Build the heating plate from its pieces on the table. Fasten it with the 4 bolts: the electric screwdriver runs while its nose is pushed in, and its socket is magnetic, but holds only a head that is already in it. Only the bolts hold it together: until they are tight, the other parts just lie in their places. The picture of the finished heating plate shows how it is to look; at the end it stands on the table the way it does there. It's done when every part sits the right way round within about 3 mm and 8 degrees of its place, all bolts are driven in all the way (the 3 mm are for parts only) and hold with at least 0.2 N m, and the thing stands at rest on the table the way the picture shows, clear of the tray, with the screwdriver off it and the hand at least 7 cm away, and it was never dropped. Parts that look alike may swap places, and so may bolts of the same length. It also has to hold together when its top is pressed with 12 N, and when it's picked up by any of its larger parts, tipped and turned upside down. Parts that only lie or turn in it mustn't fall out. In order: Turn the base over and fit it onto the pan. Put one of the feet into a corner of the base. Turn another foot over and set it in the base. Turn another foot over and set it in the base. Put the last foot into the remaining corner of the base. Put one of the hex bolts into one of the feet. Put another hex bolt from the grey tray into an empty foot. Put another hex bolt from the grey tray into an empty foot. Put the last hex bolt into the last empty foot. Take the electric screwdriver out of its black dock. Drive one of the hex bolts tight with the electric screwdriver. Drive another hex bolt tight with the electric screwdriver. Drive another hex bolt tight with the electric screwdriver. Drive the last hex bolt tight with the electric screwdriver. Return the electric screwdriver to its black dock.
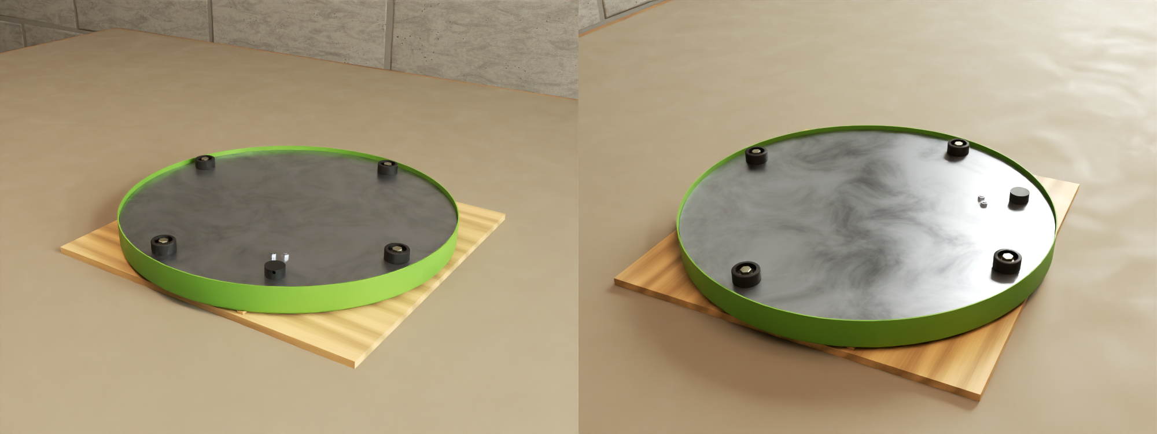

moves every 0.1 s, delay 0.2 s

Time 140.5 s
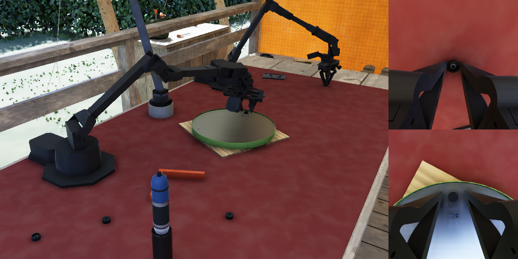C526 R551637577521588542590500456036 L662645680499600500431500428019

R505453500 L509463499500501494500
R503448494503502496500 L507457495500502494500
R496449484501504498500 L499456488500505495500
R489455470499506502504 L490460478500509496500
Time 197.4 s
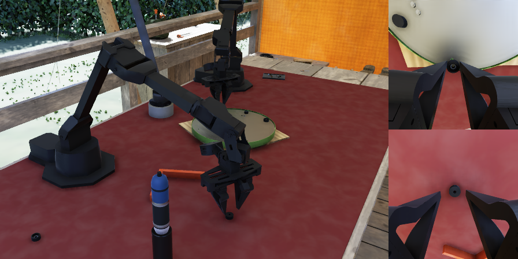C526 R521642429503600504416504445039 L526634581500600500411501455019

R500502496 L504507498
R500501496 L503506498
L503504498
L503502498
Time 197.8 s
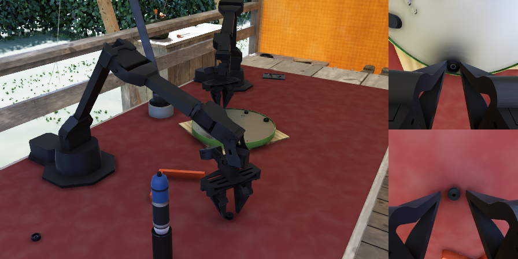C526 R521644429503600504416504445039 L526637581500600500411500455019

L503500498
hold
R501496497499500499497
hold
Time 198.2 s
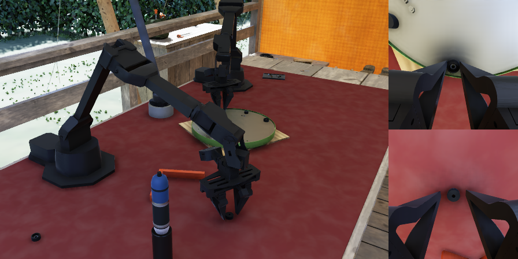C526 R521645429503600504416504446039 L526638581500600500411501455019

R501496497499500498497
R501495497499500498497
R501495497499500498497
R501494497499500499497
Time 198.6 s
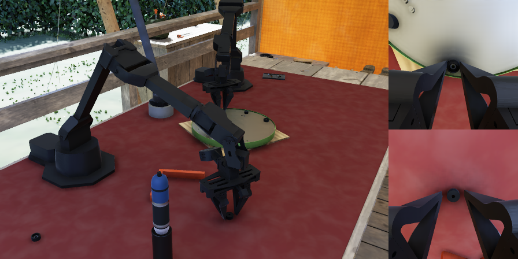C526 R521645429503600503416504445033 L526638581500600500411501455019

R501493497499500499497
R501493497500500499497
R502493497500500498497
R502493497499500498497
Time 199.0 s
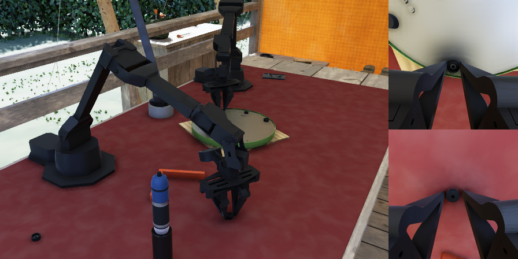C526 R520645429502600503416504445027 L526638581500600500411500455019

R503493496499500498497
R503493496499500498497
R502493496499500498497
R502493496499500498497
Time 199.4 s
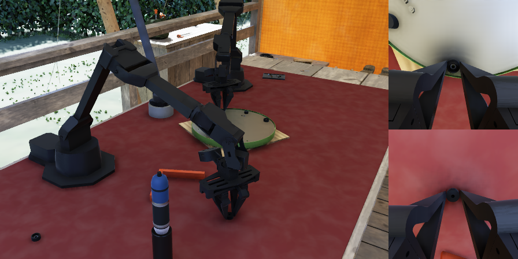C526 R520645429502600504416504445021 L526638581500600500411500455019

R502493496499501498497
hold
R502493496499501498497
hold
R502493496499501498497
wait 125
L502499498499500500510
hold
hold
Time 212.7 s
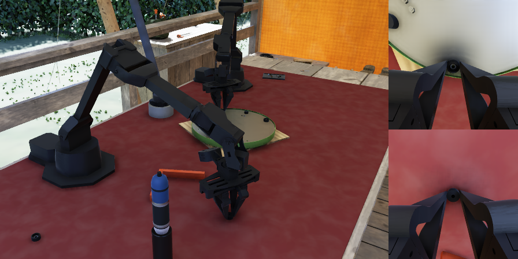C526 R520645429502600504416504445020 L526638580500600500411500455021

hold
R504487496498500497500 L502492497498500500500
R507477494497500496500 L502484494496500500500
R508467495497500495500 L502475492
R510457498497499494500 L502466492495499501500
R511451505497499492500 L502454490493498503500
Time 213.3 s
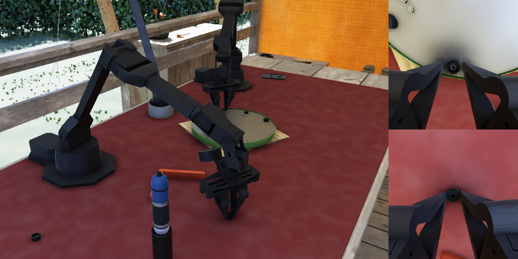C526 R520645429502600504417504445020 L527639581501600501411501455029

R511450516496500491500 L504445490491496505500
R512452530495500488500 L507436490489495507504
R514455546494499484500 L511428489487493509500
R517458556493498481500 L514422488485492511500
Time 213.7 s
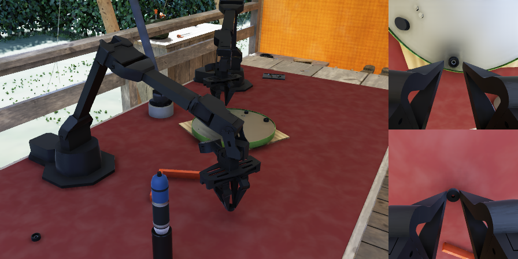C526 R521636430506600502416506445020 L527630580499600498412498453030

R519459562492497479500 L516418488484491513500
R519460565491497478500 L517416488483491514500
R518460566491497477500 L517416488483492514500
R518461566491497477500 L518416488483492514500
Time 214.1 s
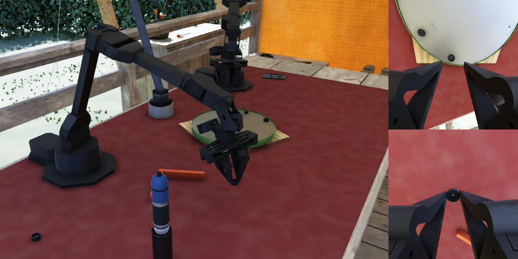C526 R526627447522598496419516444020 L531610578488598487417483447033

R517461565491497477500 L519417488483493514500
R517461564491497477500 L521419488483494515500
R517460564492497477500 L524424487484495516500
R517460564492496477500 L528428487485496517505
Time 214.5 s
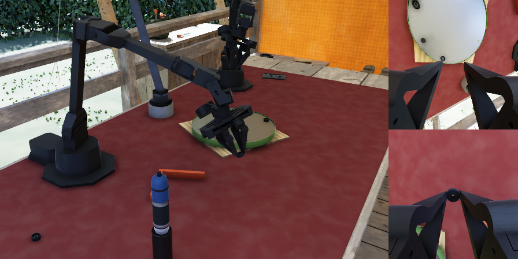C526 R531620467541590488424527441020 L536590574475593473426464443033

R517460564491496477500 L531431486486497518500
R518461565491496477500 L535439485488498520500
R521463566490496477500 L538450484490500521500
R522463565490495478500 L540464485492502523500
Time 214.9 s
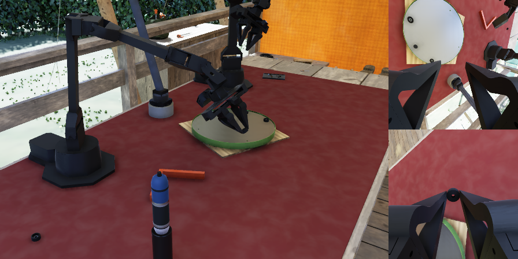C526 R536612487559578482431538438020 L545570570461583460437444446038

R523463565490495478500 L541477487494504523500
R522463564490496478500 L540492488496505524500
R522462564490497478500 L537504490498505524500
R521462564490497478500 L534514492499505524500
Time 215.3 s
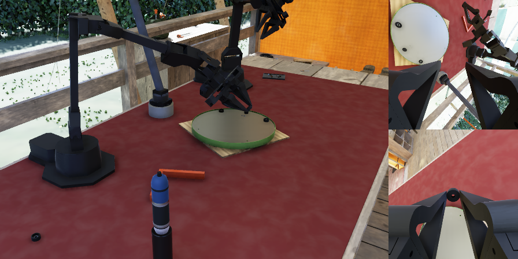C526 R541604507575562477442545433020 L557562565441569457452428450038

R520461565491497477500 L531520493500505524500
R520460564491497477500 L525523495501505523500
R520460565491497477500 L517524498502504520500
R520459565492497477500 L503516501500503515500
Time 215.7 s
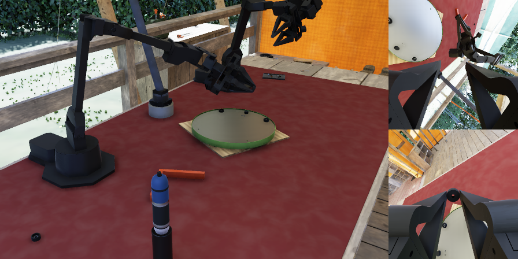C526 R547596526587543474453549427020 L568570563423551462471419450038

R519459565492498477500 L487504505498503510500
R518459563493498477500 L477496506
R517461560493498479500 L475491507
R514465550495498482500 L476484506
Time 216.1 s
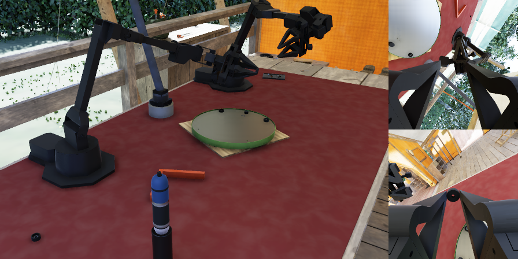C526 R553588546594520473466550420020 L570578563414539466483417447038

R511470538496499485500 L481483505
R507475524498499489500 L488484504
L492484503
hold
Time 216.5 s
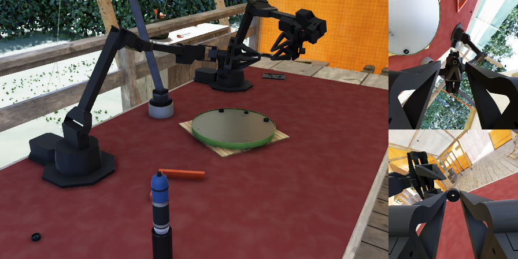C526 R558582561597503474476549416020 L564579564413538467484417447038

hold
hold
R499484502
hold
hold
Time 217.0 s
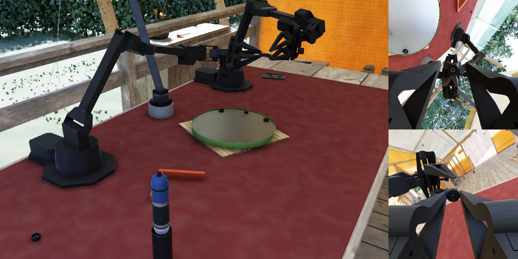C526 R559581563597500474477549416020 L564579564414538467484417447038

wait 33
L493484503
L491484504
L487485505
L484485505
L482485505
L483485505
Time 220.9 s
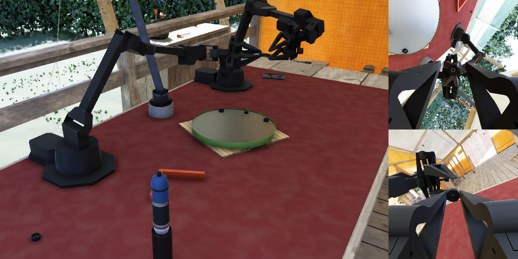C526 R559581563597500474477549416020 L563579564414537466484417447038

L484485505
L486485505
hold
L491485504
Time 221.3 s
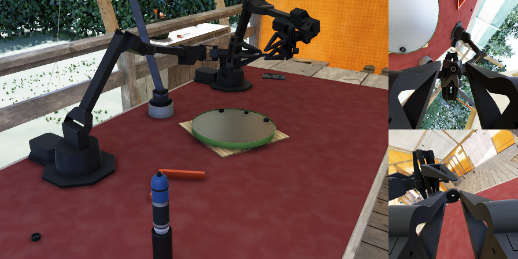C526 R559581563597500474478549416020 L559579565414538467484417447038

L493485503
hold
hold
hold
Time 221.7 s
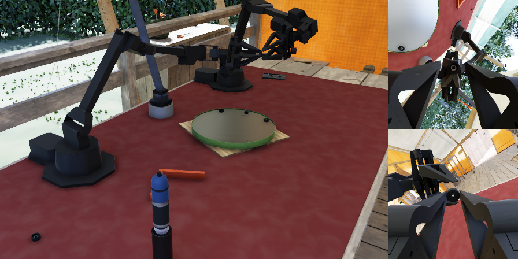C526 R559581563597500474478549416020 L558579565414538467484417447038

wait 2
L494485502496501499497
hold
L494485502496501499497
hold
L495485503496501499497
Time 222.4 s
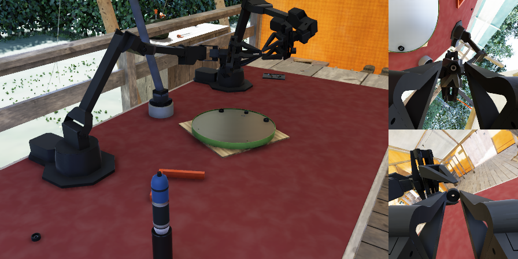C526 R559581563597500474478549416020 L558579565414538467484417447033

hold
L495485503496501499497
hold
L495485502495501499497
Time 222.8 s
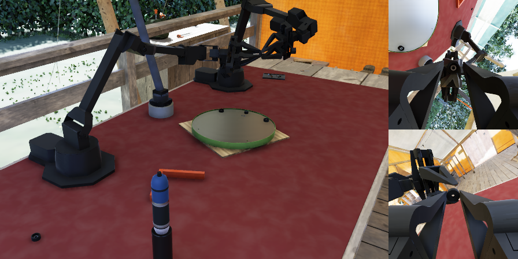C526 R559581563597500474478549416020 L558579565413538467484417447027

hold
L495485502496501499497
hold
L496485502496500499497
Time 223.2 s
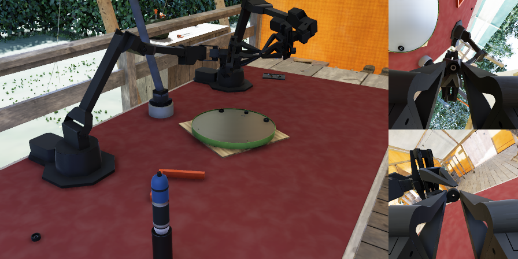C526 R559581563597500474478549416020 L558579565413537467484416448021

hold
L496485502496500499497
hold
L496485502496500499497
hold
hold
L496485502496500499497
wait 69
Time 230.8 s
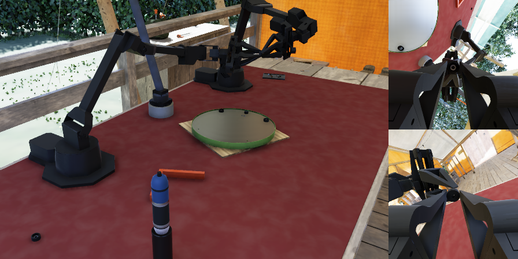C526 R559581563597500474478549416020 L558578565413537467484416448019

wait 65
R499485500501500497514
hold
hold
hold
R498485500
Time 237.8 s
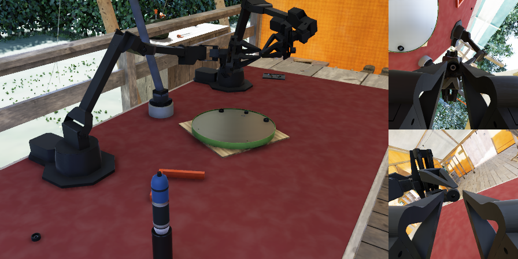C526 R559581563597500474478549416034 L558578565413537467484416448019

R496481500 L500488500
R491477499502500496500 L505490498497500499500
R484477500 L509492497
R477477501502500497500 L513494495498499498500
R469476499501500499500 L512497492497499495500
R464480493499500503504 L507499488496500491500
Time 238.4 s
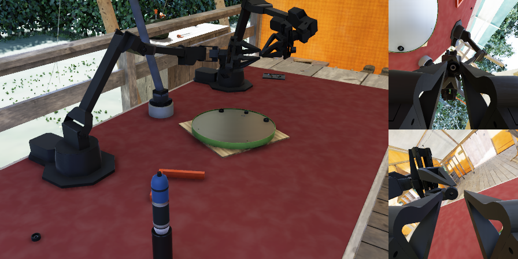C526 R557582563596500474477548416034 L558578565413537467484416448019

R460486482495501508500 L501503482494501486500
R458490471492501512500 L495507477492502481500
R457493462490502514497 L489511473491502478500
R457496457489502516500 L487512471490502476500
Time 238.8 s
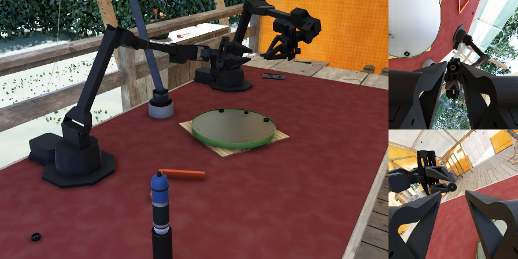C526 R547583561596506473473542413038 L562581561417544466477417449019

R456499453489501517500 L488513470490501475500
R454501450489501518500 L489512469489501474500
R454503448490501518500 L490513469489501474500
R454505446490501519500 L490512469489501474500
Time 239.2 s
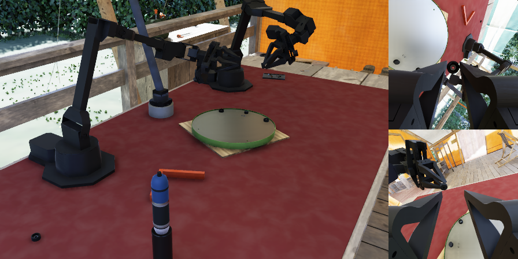C526 R535586548593521469465522409035 L558588553430561463456422455019

R454507446491501518505 L489512469490501475500
R454507445492500518500 L489512468490500475500
R454508447493500518500 L489511468490500475500
R454509448494500517500 L489511468490500475500
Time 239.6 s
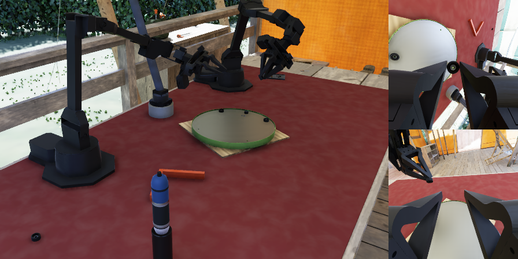C526 R520591532586537465462501408039 L555595544448574458436433462019

R454511449496500517500 L490510468490500475500
R454512449497500516500 L490509468489500475500
R454512449498500516500 L490509468489500475500
R454512449499500515503 L490508467489500475500
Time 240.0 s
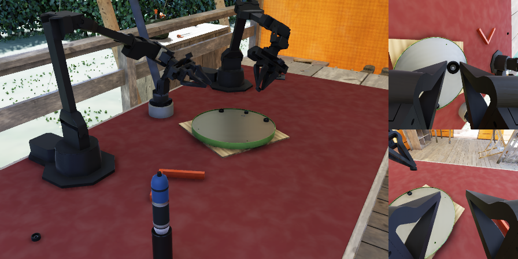C526 R506596517577551462464485408040 L552603536468582453421450466019

R454512449501501514500 L489509467489500475500
R454512450502502513496 L489509467489500475500
R454513450503504511500 L489508467489501475500
R455514450504505510500 L489509468490501476500
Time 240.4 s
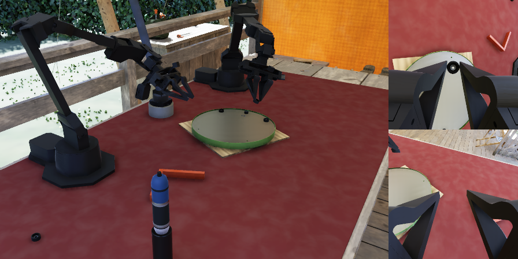C526 R491601501567563461468477408043 L550610527491584446410470469019

R456514450506507509500 L490513473491501478500
R456514449507510508500 L490518479493501482500
R457514451507513507500 L490519485494501487500
R458514453507515506500 L492519491
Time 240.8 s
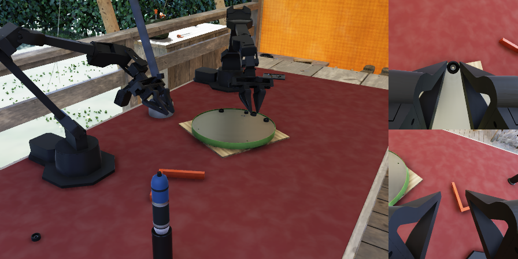C526 R477606486556572460467476409039 L547618519511580441405491470019

R460514455507518506504 L493516496
R463513457508520506500 L495512498
R466511460508522506500 L496506498498501499500
R469509463507523506500 L496501498
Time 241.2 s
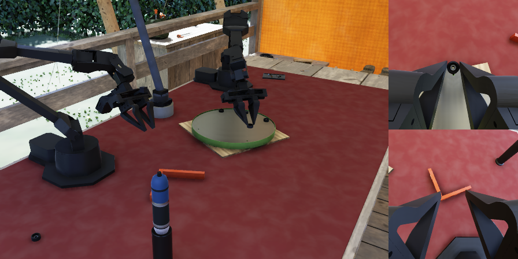C526 R464611471544579458454479414042 L545626517517577439404498471019

R473506466507523505500 L496497498
R477504467507523505500
R479503467507523505500
R481501467508523505503
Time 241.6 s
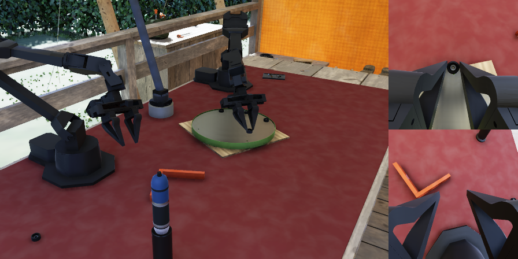C526 R454615459527586455436481425043 L545629517518577439404499471019

R481501467508522505500
R481502467509522505500
R481502466510522504497
R481502465510522503500
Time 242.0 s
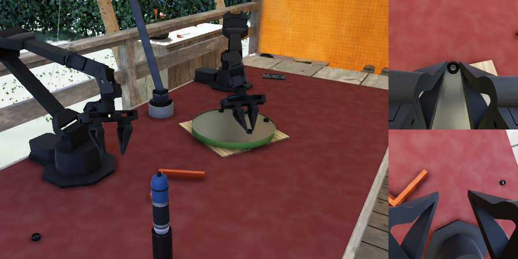C526 R446617449508591459421481441046 L545630517518577439404499471019

R479502464510522501500
R477503462511522500500
R474504460511522498500
R472505457511522497500
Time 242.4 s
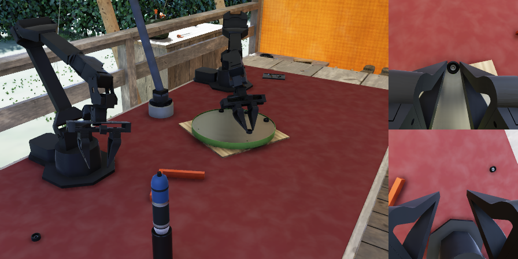C526 R439620440495596471410483459042 L545630517518577439404499471019

R469505454510521495503
R466506452510521493500
R463507449508520491497
R461509448507519490500
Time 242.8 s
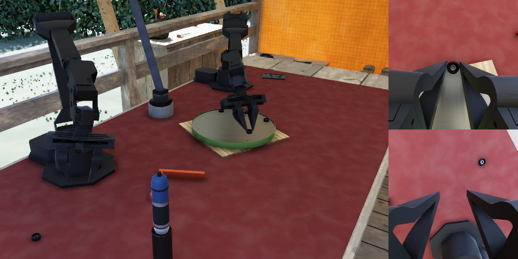C526 R429623428492599486403489479045 L545630517518577439404499471019

R463513452504515490500
R467518458503512492500
R474522471501508494500
R482525483501506496500
